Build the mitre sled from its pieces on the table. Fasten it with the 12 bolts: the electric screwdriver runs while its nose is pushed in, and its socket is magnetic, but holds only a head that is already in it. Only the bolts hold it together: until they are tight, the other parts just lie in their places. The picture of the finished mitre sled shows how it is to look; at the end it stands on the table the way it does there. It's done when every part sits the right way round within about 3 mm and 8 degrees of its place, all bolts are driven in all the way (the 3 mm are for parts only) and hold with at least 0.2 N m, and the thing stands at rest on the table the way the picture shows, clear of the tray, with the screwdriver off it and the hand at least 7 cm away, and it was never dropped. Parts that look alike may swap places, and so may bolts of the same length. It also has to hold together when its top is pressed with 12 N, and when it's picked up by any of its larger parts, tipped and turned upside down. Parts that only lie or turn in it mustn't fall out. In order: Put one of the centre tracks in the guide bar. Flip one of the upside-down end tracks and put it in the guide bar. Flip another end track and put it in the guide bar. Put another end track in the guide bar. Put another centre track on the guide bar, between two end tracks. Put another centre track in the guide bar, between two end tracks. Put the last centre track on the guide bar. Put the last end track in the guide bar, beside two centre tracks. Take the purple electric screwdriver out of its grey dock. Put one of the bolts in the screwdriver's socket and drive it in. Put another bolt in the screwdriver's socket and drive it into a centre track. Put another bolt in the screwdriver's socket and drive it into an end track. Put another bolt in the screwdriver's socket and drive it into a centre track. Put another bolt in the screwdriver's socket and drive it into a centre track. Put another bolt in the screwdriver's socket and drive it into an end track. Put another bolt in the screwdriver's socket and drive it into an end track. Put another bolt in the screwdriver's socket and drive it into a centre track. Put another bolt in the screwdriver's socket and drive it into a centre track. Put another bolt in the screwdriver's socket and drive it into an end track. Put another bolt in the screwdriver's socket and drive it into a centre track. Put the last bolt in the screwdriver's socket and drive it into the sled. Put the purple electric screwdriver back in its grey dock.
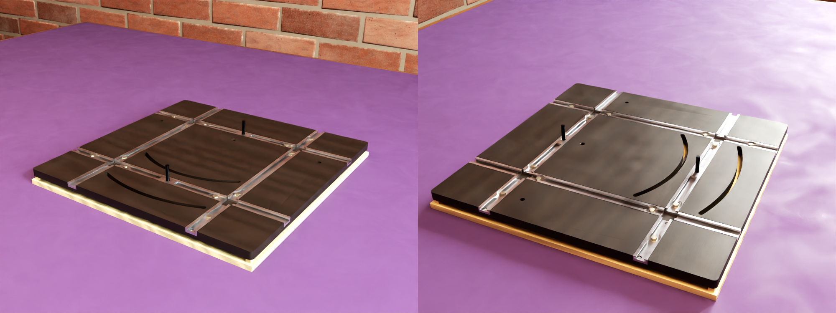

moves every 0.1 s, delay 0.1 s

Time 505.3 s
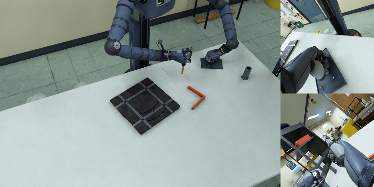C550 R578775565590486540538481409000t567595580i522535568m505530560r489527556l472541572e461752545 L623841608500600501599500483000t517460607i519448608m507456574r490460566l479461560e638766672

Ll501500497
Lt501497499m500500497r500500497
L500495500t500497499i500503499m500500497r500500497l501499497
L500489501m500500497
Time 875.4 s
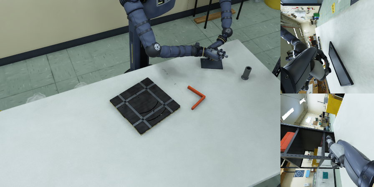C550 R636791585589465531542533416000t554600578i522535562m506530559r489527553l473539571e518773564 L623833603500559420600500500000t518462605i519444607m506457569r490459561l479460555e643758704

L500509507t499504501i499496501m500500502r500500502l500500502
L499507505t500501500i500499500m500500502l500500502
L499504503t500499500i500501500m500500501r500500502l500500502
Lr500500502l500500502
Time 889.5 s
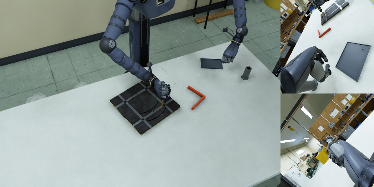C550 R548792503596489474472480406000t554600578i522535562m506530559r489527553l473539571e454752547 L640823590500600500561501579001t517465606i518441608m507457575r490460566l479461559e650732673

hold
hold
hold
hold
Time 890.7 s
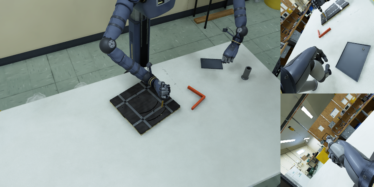C550 R547792503596489475473480406000t554600578i522535562m506530559r489527553l473539571e454752547 L640823590500600500561501579001t517465606i518441608m507457575r490460566l479461559e650732673

hold
hold
hold
R500505500
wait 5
R499505501
hold
hold
hold
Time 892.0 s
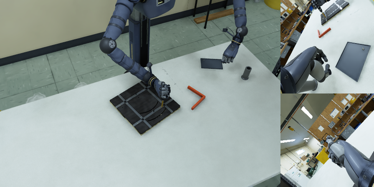C550 R548793503596489474473480406000t554600578i522535562m506530559r489527554l473539571e454752547 L640823590500600500561501579001t517465606i518441608m507457575r490460566l479461559e650732673

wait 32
Le500504503
Le500511507
Le499517510
Le498520511
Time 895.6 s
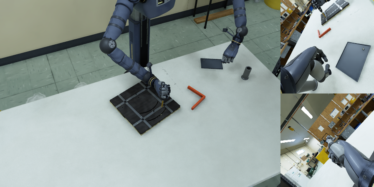C550 R548793503596489474473480406000t554600578i522535562m506530559r489527554l473539571e454752547 L640822590499600500561501579001t517465606i518441608m507457575r490460566l479461559e650736675

Le498520511
Le497521510
Le496521509
Le494521508
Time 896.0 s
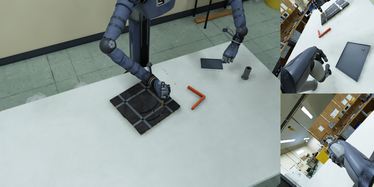C550 R548793503596489474472480406000t554600578i522535562m506530559r489527554l473539571e454752547 L640822590500600500561501579001t517465606i518441608m507457575r490460566l479461559e648745680

Le493522507
Le492522506
Le492522505
Le491522504
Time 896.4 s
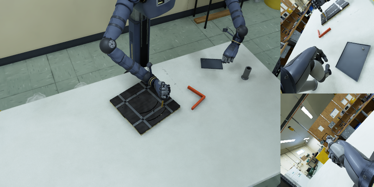C550 R548793503596489474473480406000t554600578i522535562m506530559r489527554l473539571e454752547 L641823590500600500561501579001t517465606i518441608m507457575r490460566l479461559e645754682

Le489523503
Le488523502
Le487523501
Le485523499
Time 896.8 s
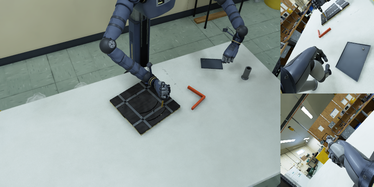C550 R548793503596489474473480406000t554600578i522535562m506530559r489527554l473539571e454752547 L640823590499600499561501579001t517465606i518441608m507457575r490460566l479461559e640765683

L500500499e485522498
Le489515498
hold
hold
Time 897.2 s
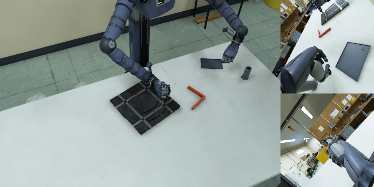C550 R548793503596489474472480406000t554600578i522535562m506530559r489527554l473539571e454752547 L641822590499600499561501579001t517465606i518441608m507457575r490460566l479461559e636771682

hold
hold
hold
hold
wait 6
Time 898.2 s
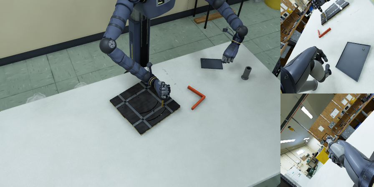C550 R548793503596489474473480406000t554600578i522535562m506530559r489527554l473539571e454752547 L640822590500600500561501579001t517465606i518441608m507457575r490460566l479461559e636771682

L500501500t500499500i500501500
R500503500 L499501501498499501500
R500500500 L498501504494498502500
R499495501 L496503507490498503500
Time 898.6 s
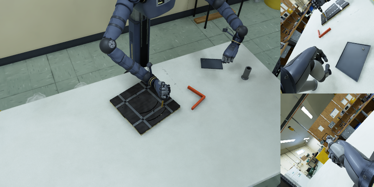C550 R548792503596489474473480406000t554600578i522535562m506530559r489527554l473539571e454752547 L640823590499600497560503580000t517464606i518442608m507457575r490460566l479461559e635772685

R499489502 L493504509486497504500
R502481504500499498500 L491505510484496504500
R505475509500497499500 L491505512484495504500
R511478520500494500500e495488498 L491505512484493505500
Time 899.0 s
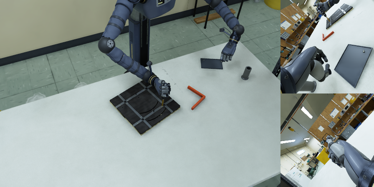C550 R548787504596488475473481406000t554600578i522535562m505530559r488527554l473539571e451749547 L637824593494597477556523580000t517464606i518442608m507457575r490460566l479461559e631777699

R518483531500490500500 L491505511485491505500
R522488538500487500500 L491506511486489504500
R522492541500486500500 L490506511487487503500
R522494543500485500500 L490506511488486503500
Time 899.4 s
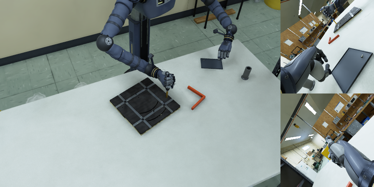C550 R556780519599487490488481403000t554600578i522535562m505530559r488527554l473539571e451747547 L633826598494589455542543580000t517464606i518442608m507457575r490460566l479461559e621782712

R521494544500485500500e506500497 L490505510489486503500
R522493544500485500500 L491505509491485503500
R523491544500485500500 L491505508492484503500
R524492545500484501500 L490504508494484502500
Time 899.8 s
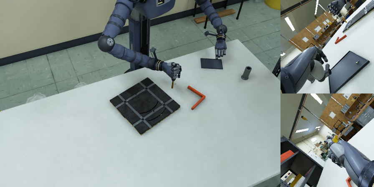C550 R566777539598487512510481402000t554600578i522535562m505530559r488527554l473539571e454748546 L629828601502581441522557579000t517464606i518442608m507457575r490460566l479461559e609787721

R523493545499484501500e514502495 L490504508495483503500
R521494542499485500500 L491504508496483503500e475505513
R519495536500487500500 L492502506497483503500e493496512
R514497526500491501500 L492501504498483504500e525481509
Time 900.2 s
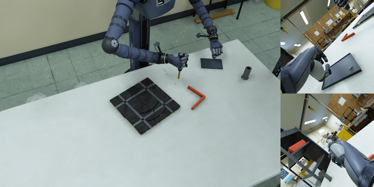C550 R575775558593486534531481407000t554600578i522535562m505530559r489527554l473539571e460749544 L626830605514577438499563578000t517464606i518442608m507457575r490460566l479461559e601788728

R508498517500494501500 L492502505499483505500e534479504
R503498508 L495506508503483505500
L493503506503484505500
R499499500 L492502505506486505500
